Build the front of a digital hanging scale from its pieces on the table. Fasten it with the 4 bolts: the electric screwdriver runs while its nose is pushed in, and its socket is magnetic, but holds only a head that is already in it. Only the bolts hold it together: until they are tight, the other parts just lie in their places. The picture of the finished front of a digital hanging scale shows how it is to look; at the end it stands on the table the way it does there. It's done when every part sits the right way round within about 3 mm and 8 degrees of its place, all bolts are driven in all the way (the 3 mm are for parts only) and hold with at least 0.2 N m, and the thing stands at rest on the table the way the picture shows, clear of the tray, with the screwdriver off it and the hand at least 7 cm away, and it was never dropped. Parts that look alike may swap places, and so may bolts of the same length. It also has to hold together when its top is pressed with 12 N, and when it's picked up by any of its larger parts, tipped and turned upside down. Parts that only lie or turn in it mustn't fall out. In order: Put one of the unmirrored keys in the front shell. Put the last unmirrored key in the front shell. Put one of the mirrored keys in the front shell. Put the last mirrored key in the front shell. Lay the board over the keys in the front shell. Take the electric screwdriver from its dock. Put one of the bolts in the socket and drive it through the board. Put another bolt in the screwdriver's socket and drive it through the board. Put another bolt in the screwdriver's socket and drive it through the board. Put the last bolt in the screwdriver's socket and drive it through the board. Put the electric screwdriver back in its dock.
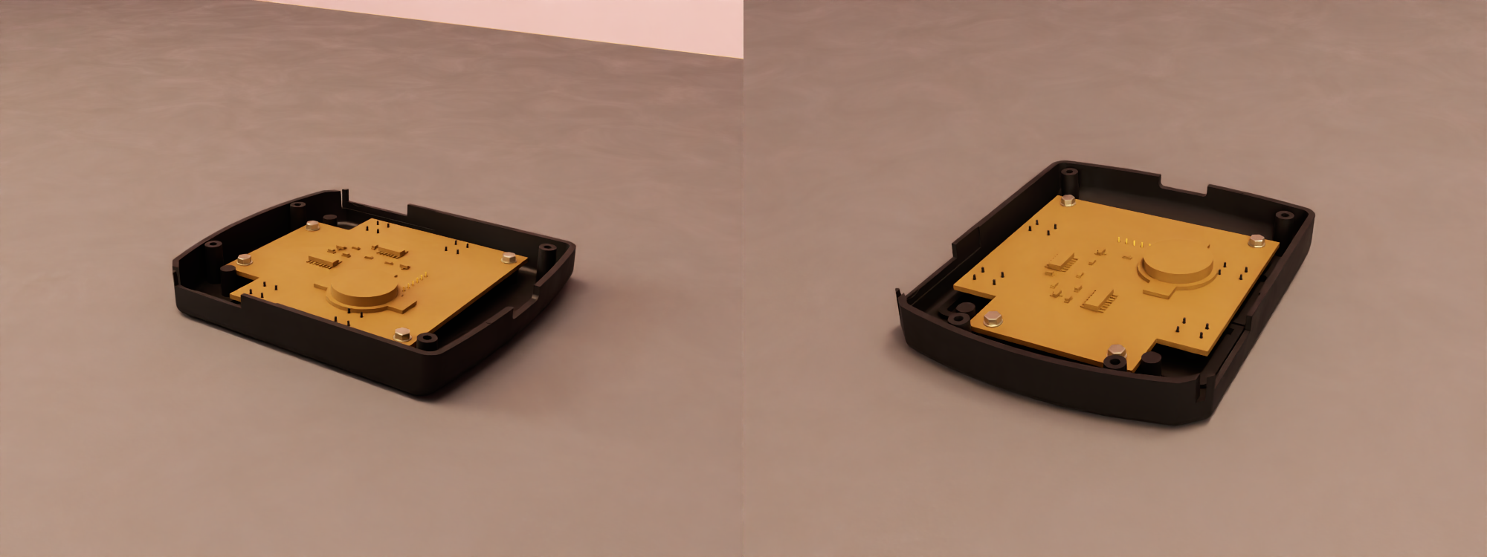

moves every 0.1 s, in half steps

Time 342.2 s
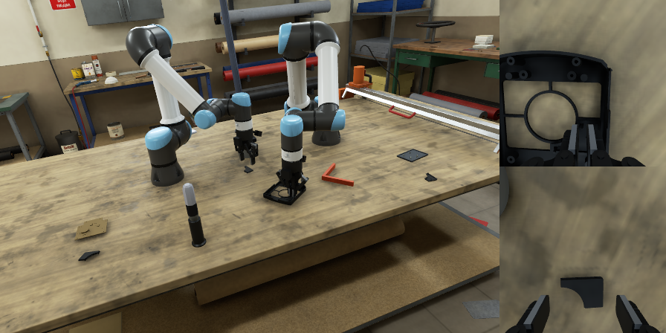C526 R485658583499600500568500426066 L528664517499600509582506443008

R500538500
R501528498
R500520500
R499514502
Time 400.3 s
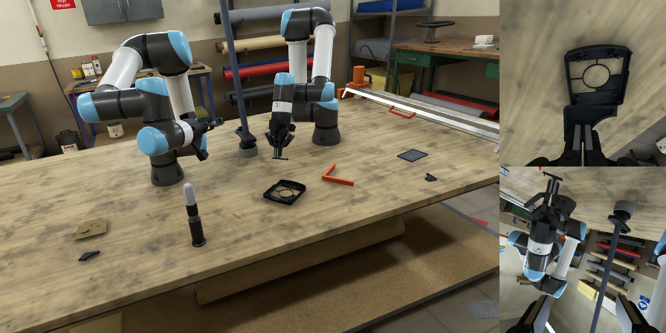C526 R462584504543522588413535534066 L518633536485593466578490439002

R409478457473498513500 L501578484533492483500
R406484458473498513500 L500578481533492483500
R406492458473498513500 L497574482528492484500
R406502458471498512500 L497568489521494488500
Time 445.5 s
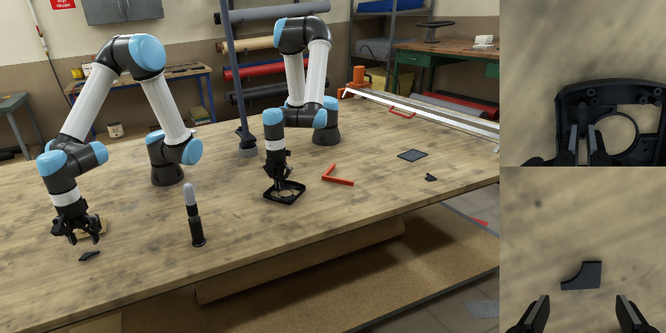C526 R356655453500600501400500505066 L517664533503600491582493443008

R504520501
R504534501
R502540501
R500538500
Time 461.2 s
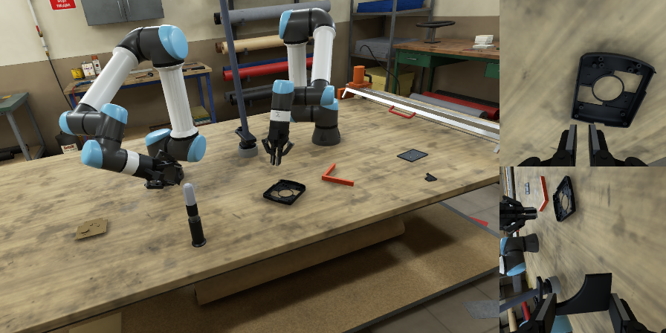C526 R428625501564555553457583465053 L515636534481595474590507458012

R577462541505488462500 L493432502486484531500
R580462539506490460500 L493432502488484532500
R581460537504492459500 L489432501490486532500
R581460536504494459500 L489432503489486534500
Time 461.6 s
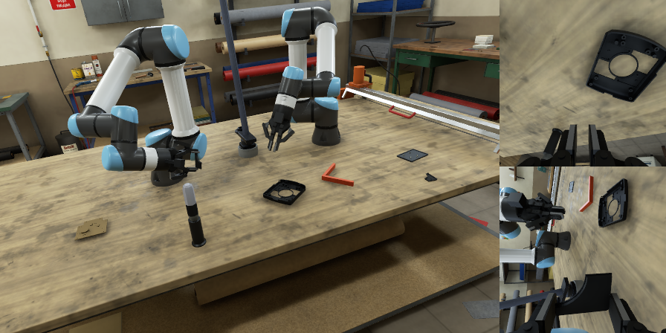C526 R445616510572535560485592465053 L513621534463585462591525467012

R580462533504496459500 L491434508489486534500
R582462534504496459500 L491430508489488534500
R581462536504498459500 L492430506491488535500
R580460533504500459500 L492430504493490536500
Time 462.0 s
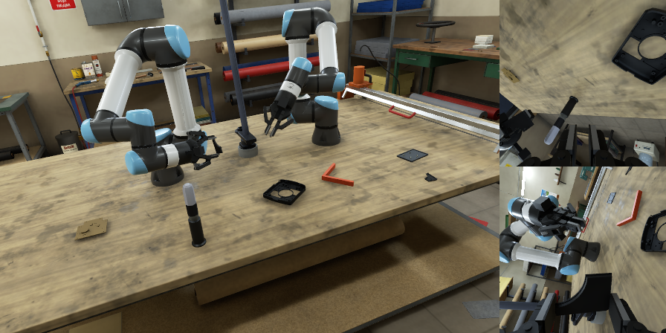C526 R463608517576512564513593467053 L511606536448570451585545474012

R579460529504500461500 L492430504493490536500
R580460531502500459500 L492430504493490536500
R580462533504502459500 L492432504495492536500
R573468529505504464500 L488446498496494532500
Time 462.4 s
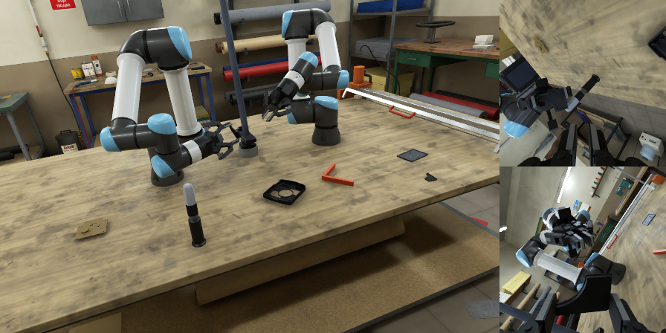C526 R480599524576489564539586468053 L509591536436553444573565478012

R564472524504506468500 L483464488496496526500
R547480517503506476500 L478486483497498516500
R528486511503504484500 L480500483
R513492504 L487504488
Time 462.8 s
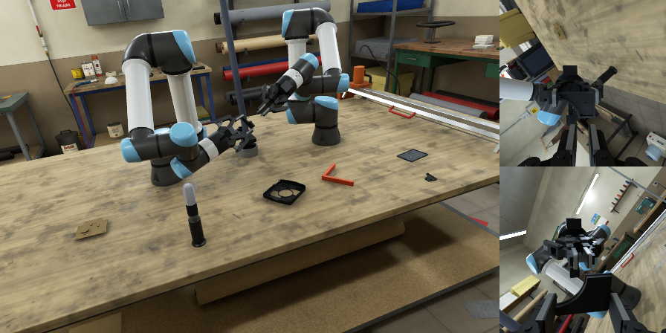C526 R491594529575475562553579468053 L505586534431543442565573478012

R504498499501500496500
L498502499
hold
hold
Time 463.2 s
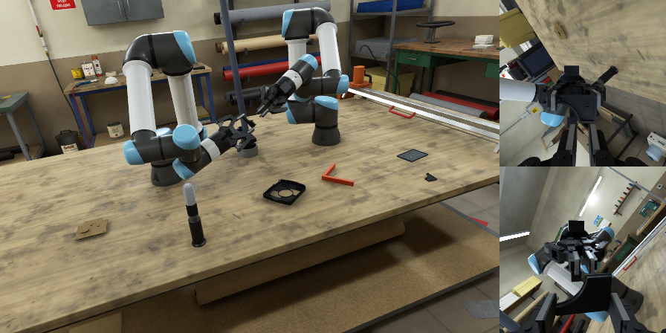C526 R491593528574473562554578469053 L504586533431543442565573478012

hold
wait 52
L497502497
L490506493
L483510486
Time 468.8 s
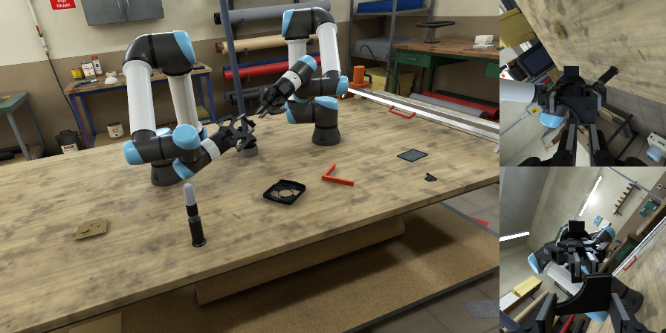C526 R491593529574473562554578469053 L503587532431543442565573478012

L479514481499502502500
L477514480
L479512485
L486506490
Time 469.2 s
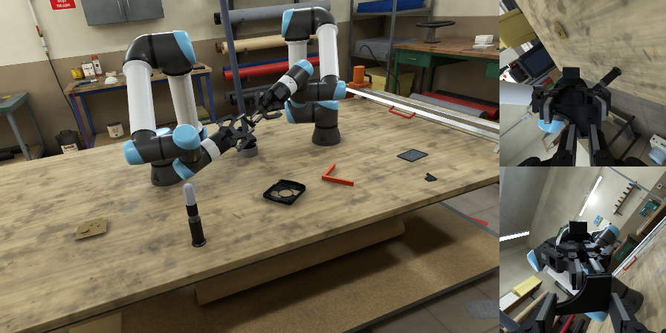C526 R491593529574473562554578469053 L498590528430543442564573477012

L492504491
L495502494
hold
hold
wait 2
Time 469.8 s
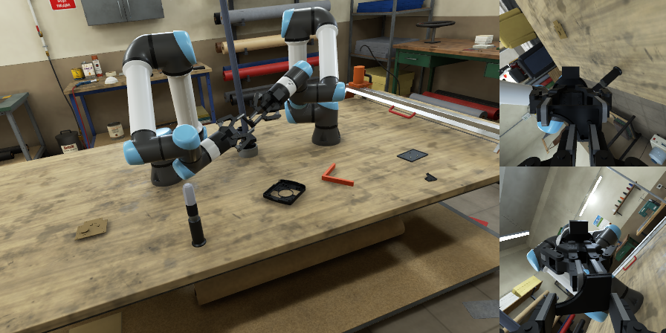C526 R491593529574473561554578469053 L498590527430543442564573477012

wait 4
L500500500500500500488
hold
hold
hold
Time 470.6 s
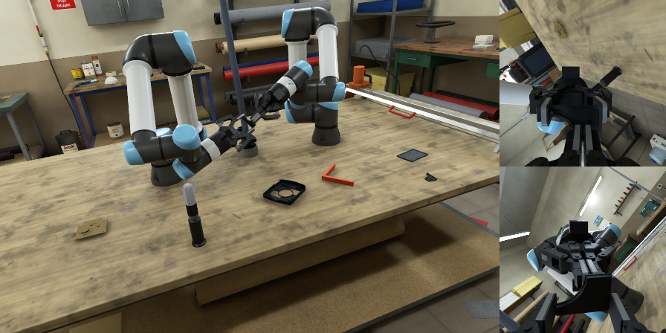C526 R491593529574473562554578469053 L498590527430543442564573477002

hold
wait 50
R500500500500500500514
R500500500500500500513
hold
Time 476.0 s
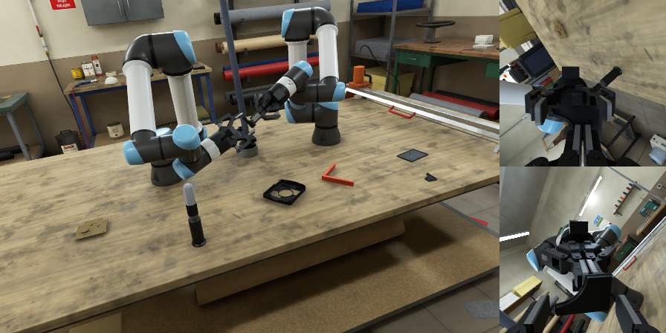C526 R491593529574473561554578469066 L498590527430543442564573477002

hold
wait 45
R496502499 L503498503
R490504493 L510494507
R480506483 L519490514
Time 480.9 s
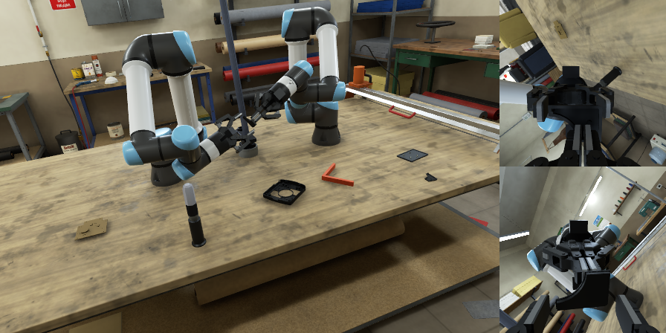C526 R490594528574473561554578469066 L499590528430542442564574477002

R466512475 L531488522
R450518472498502506500 L537498522500500494500
R438524477495506515500 L532520512503504482500
R428528482490508524500 L527540500506508473500
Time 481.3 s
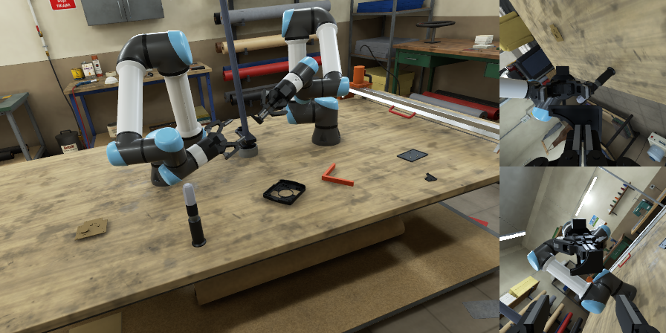C526 R480598522577478560549580466066 L505590532432546443567570476002

R419532485489510530500 L526556491508510467500
R412534486487510534507 L526564489509512465500
R408534486487512536500 L526566489511512466500
R408534486487512536500 L528566490510512468500
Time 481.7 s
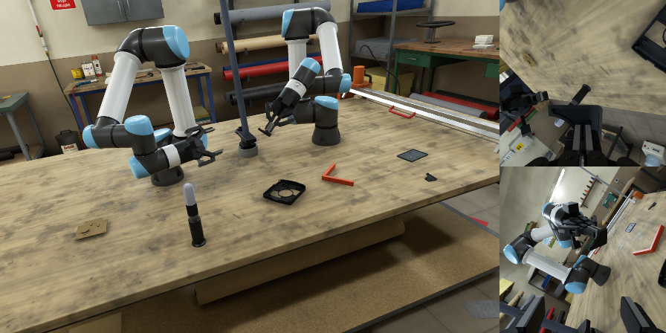C526 R464604520583497555531586458074 L510602530439563452578556474002

R408536486487512536500 L526566489510514468500
R410538485487512536500 L526566491510514468500
R408538486487514536500 L526566491510514468500
R407538488487514534500 L528566492511516470500
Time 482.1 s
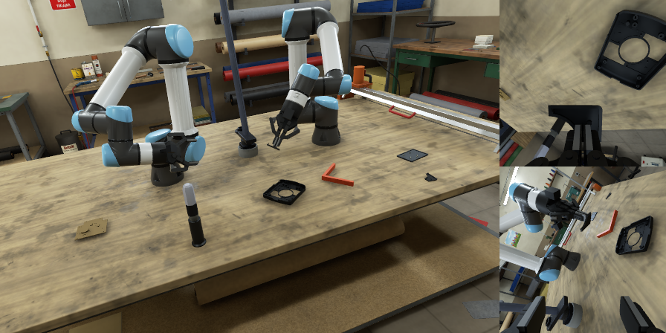C526 R443612516586523545504586449073 L516616528451579463587539468002

R410536487487514534500 L528564492511518470500
R410536487489516534500 L528566492513518471500
R409536489489516534500 L526564489513516473500
R407536490487516534500 L524564489513518473500
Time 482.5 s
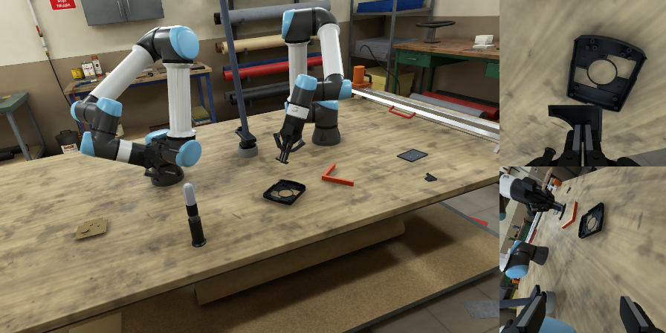C526 R421621513582549529474578443073 L523633526467592478588522458002

R409536491487516534500 L524564489515518473500
R407538488488516532500 L525564487515518473500
R408538486488518532500 L524562489515520473500
R409536484488518532500 L521558492513518477500
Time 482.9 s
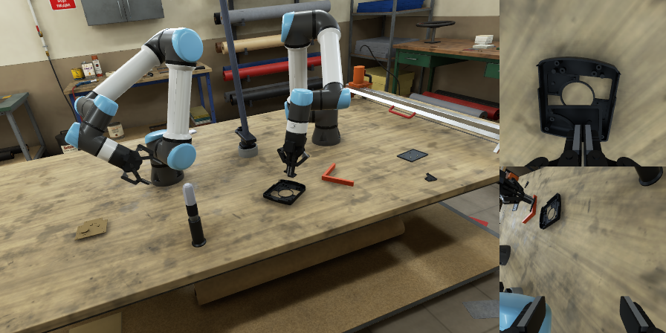C526 R401629511572568514450565442073 L528646524484598493584510447002

R407538484487518534500 L517556493511512485500
R405538481486520531500 L510548495507506492500
R405536481486520531500 L504536499
R405534483486520531500 L502520501
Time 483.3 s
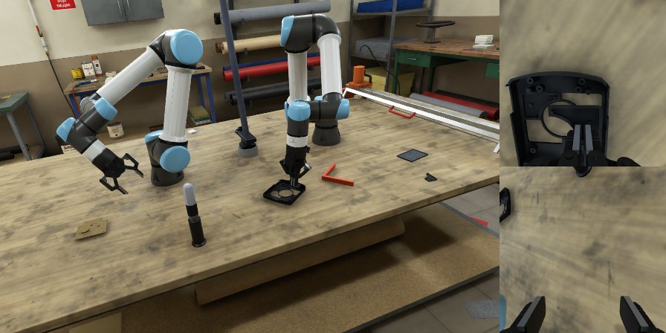C526 R381637507556582497430546446073 L531657523491600500581507442002

R406534486486520531500 L500508500498500499500
R406534486484522531500
R405534483484522531500
R403532483484522531500
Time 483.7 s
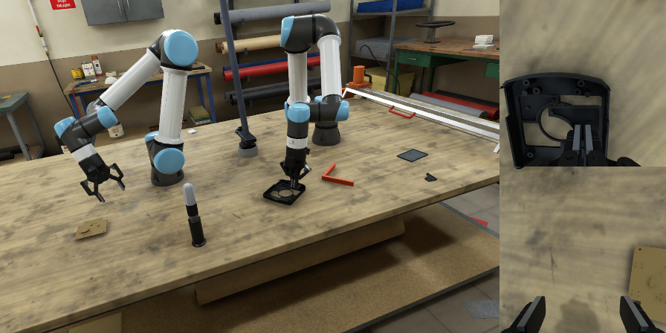C526 R360645504537591481415525454073 L531658523491600499581507442002

R404532485483522528500
R414532488484520526500
R428534490487518523500
R449532490488512517500
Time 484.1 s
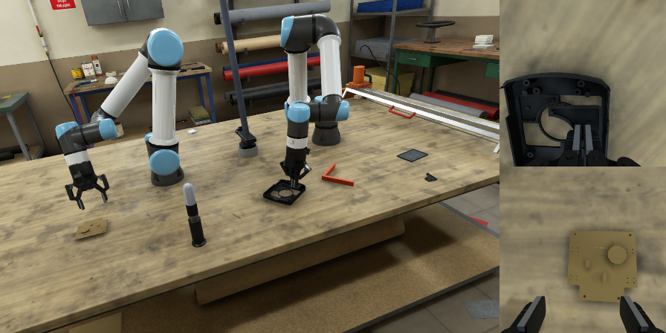C526 R342652501517593467406505466073 L531658523491600499581507442002

R475528494493506510500
R490520497
hold
hold
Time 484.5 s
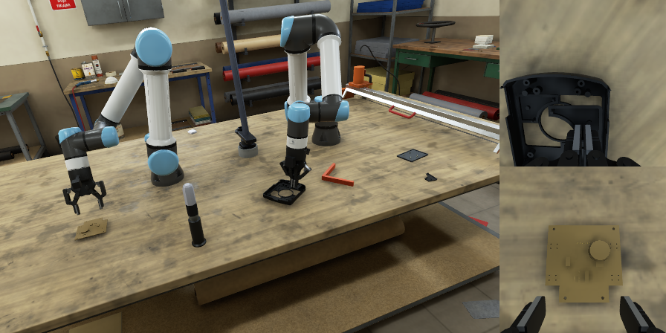C526 R338656500512593464405501468073 L531658523491600499581507442002

hold
hold
hold
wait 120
L501506498
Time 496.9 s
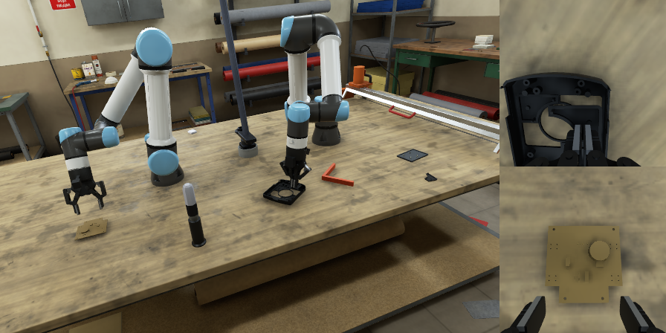C526 R338656500512593464405500468073 L531658523491600499581507442002

L501512498
L503516497
L503518497
L503520499
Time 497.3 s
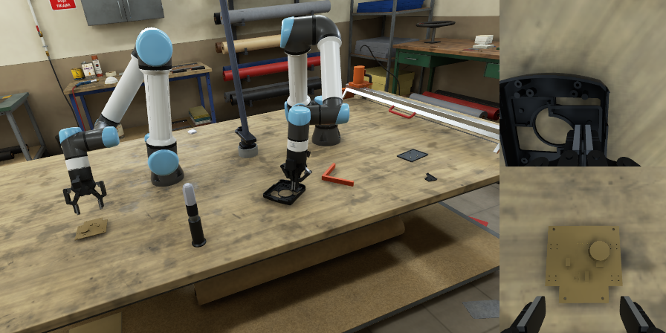C526 R338656500512593464405500468073 L531661522491600499581507442002

L500518500
L498514499
L498510499
hold
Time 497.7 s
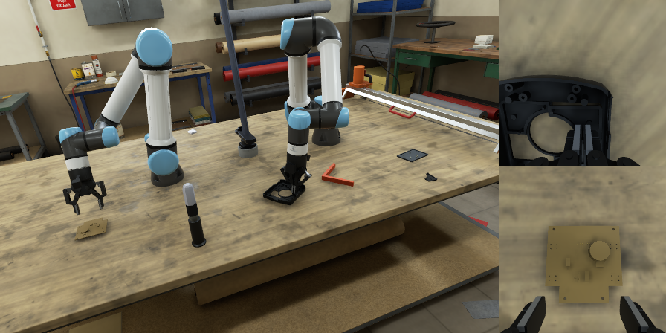C526 R338656500512593464405500468073 L531664522491600499581507442002

hold
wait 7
L502500501
L504500501
L504500501
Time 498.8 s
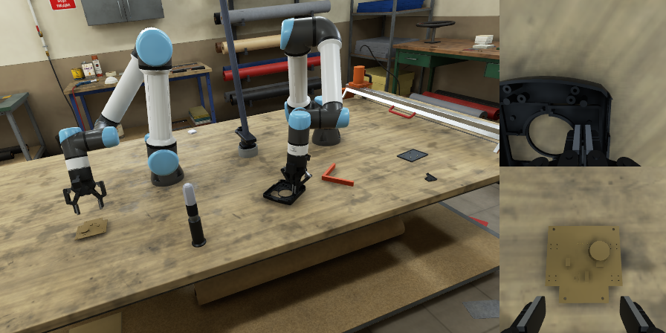C526 R338656500512593464405500468073 L532664522491600499581507442002

hold
hold
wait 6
L500500500500500500514
L500500500500500500503
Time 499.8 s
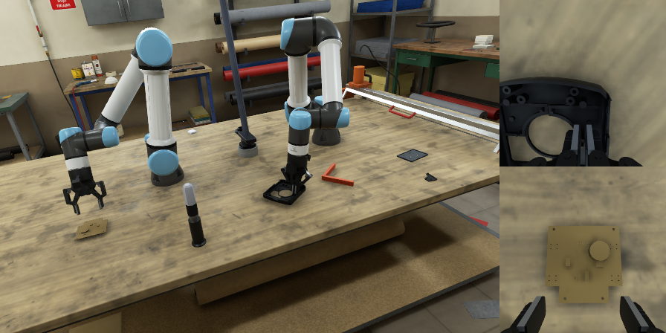C526 R338656500512593464405500468073 L532664522491600499581507442014

hold
hold
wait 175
L500496500
L500488500
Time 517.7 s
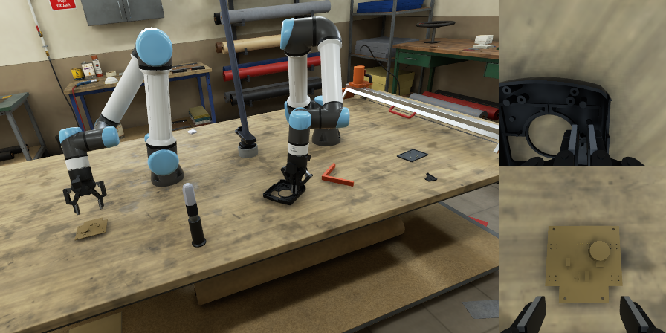C526 R338656500512593464405500468073 L532664522491600499581507442008

L502474501
L506458500
L517454499503494499500
L531468501503482499500
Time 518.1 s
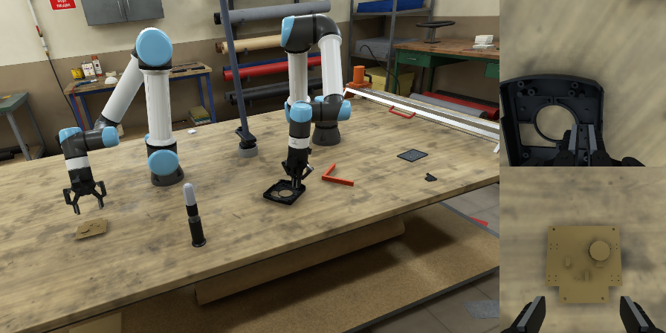C526 R338656500512593464405500468073 L534656522491600499582507443008

L547484504504472499504
L559492506504466499500
L568496504504464499500
L568498504503464499500
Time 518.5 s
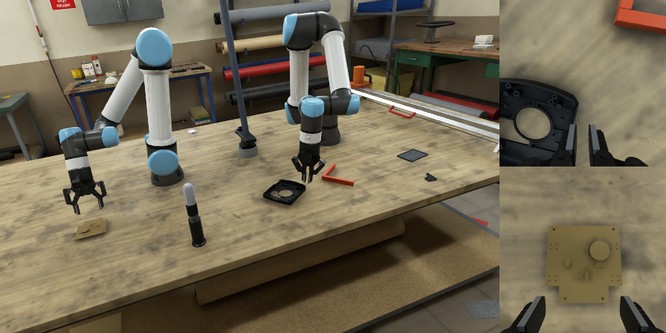C526 R338656500512592464405500468073 L546654523492600499593507465012

L570498505503464499500
L568498504503464499500
L568496504505464497500
L570496505505464497500
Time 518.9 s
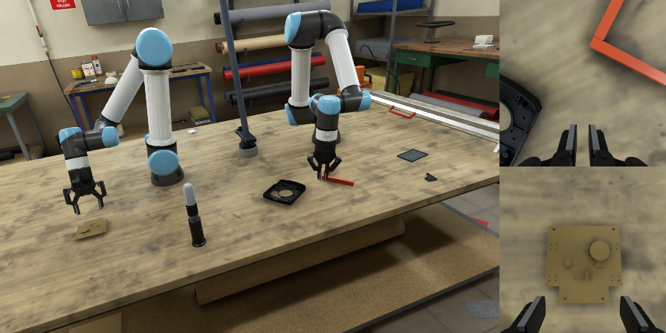C526 R338656500512592464405500468073 L561653524493600499599507492012

L570494505503464499500
L570496505503464499500
L572498505503464497500
L571498507503464497500
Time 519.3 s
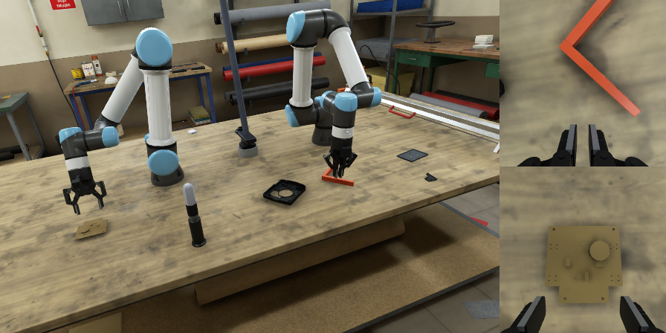C526 R338656500512592464405500468073 L574652525493600500599507516012

L569496507503464499500
L568494504503464499500
L570496505503464497500
L570496505503464497500
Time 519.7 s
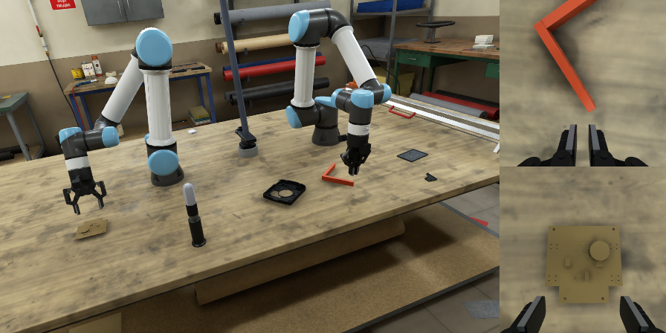C526 R338656500512592464405500468073 L591651527495600500589505545012

L568498502503464499500
L571498501503464499500
L571500501503464499500
L571498501501464496500
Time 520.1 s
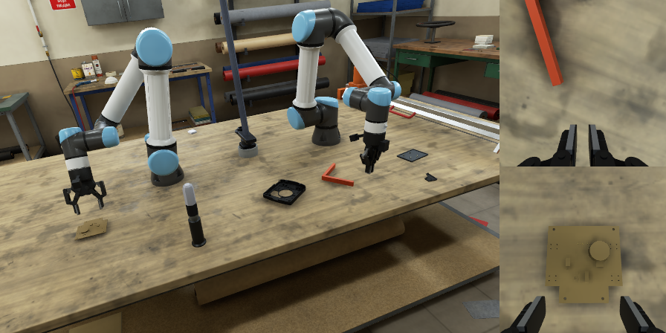C526 R338656500512593464405500468073 L606651527495600500573503568012

L568498502501466496500
L570496505503464499500
L570496505503464499500
L568498504501464498500
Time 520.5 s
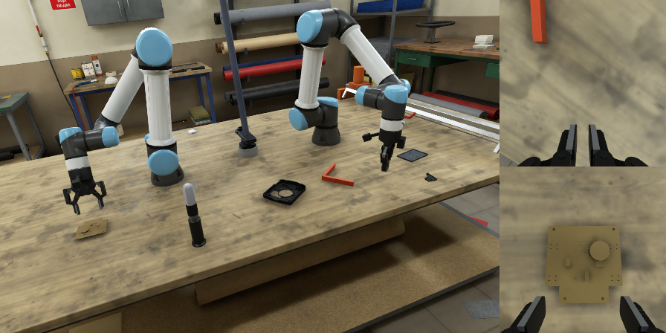C526 R338656500512593464405500468073 L621650528496600500553502585012

L568500504501464498500
L568500502503464499500
L568498502503464497500
L570498505501464496500
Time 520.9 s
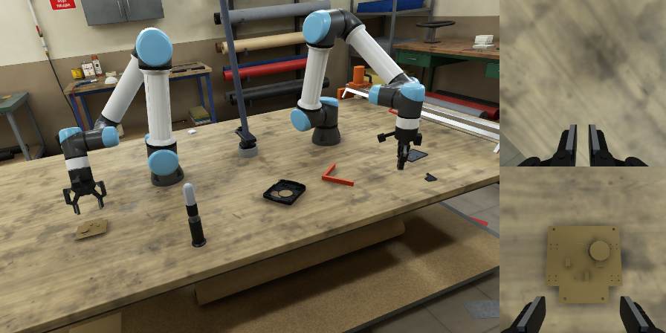C526 R338656500512593464405500468073 L636650529497600501528500596012

L570498505501464498500
L572498505501464498500
L572498505501464498500
L570500505501464498500
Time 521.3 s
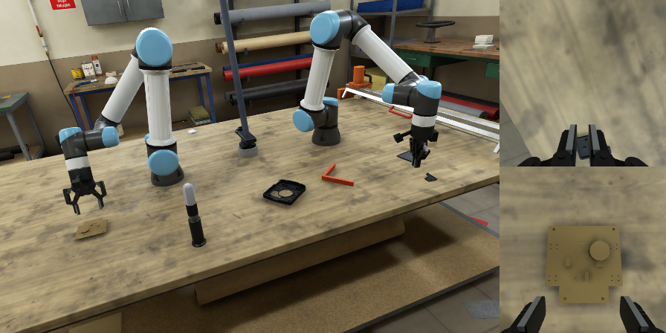C526 R338656500512593464405500468073 L652650530498600501501499600012

L563502505501466498500
L551506505501472498500
L534512504501480498500
L518518503499490497500
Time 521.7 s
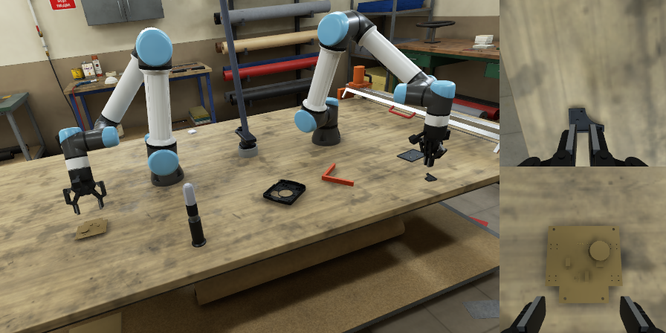C526 R338656500512593464405500468073 L663651531499600501479499598012

L506518502
L502512501
hold
hold
hold
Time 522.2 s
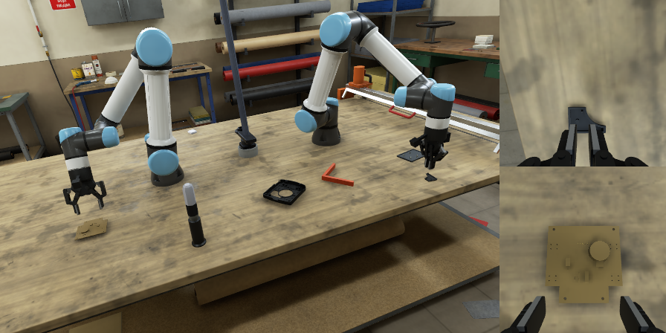C526 R338656500512593464405500468073 L664654531500600500478499598012

hold
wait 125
L500504500
L502512501
L502526501
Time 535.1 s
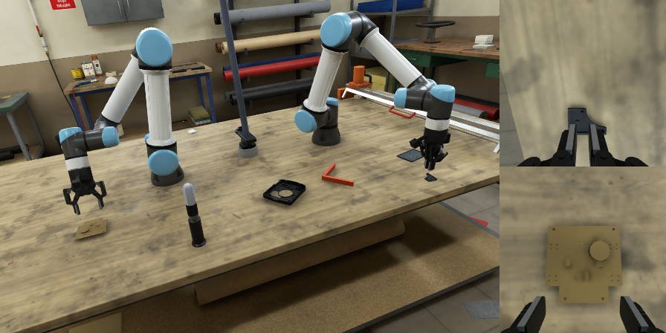C526 R338656500512593464405500468073 L664655531500600500478499598012

L504538501
L504540501
L502534501
L501524498
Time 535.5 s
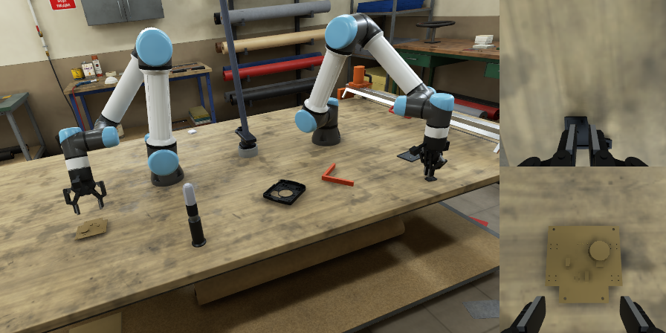C526 R338656500512593464405500468073 L664662531500600501478499598012

L500516500
L500508500
hold
hold
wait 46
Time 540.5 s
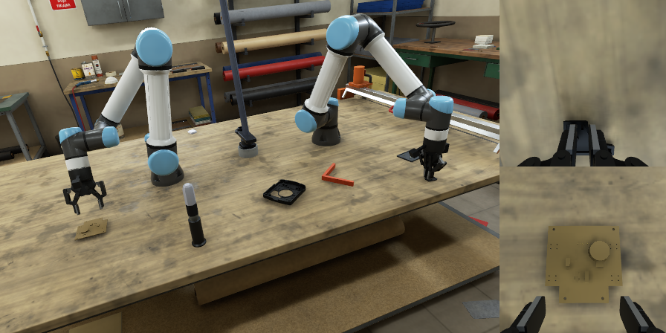C526 R338656500512593464405500468073 L664665531500600500478499598012

L500500500500500500488
hold
hold
hold
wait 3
